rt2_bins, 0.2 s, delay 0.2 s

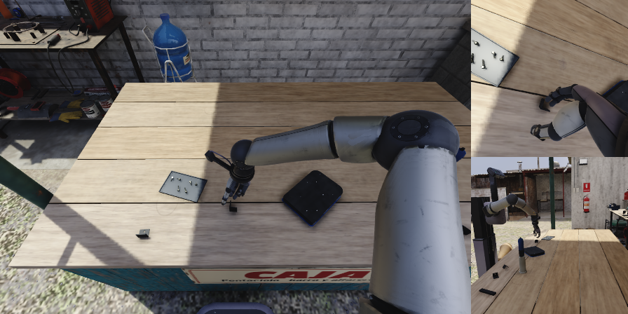R 432 19 82, -45 42 -79, 67 -42 -61, 49, tips 13 10 105, 20 71 105, 5 71 105, -9 34 56. Base. Head 0 50. Camera 128 -1 639, 64 0 -77, 0 -100 0

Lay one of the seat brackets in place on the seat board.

0 130 129 127 142 109 172 157 128 126 128 128 129 128 128 129 128 128 128 127 128 128 128 128 128
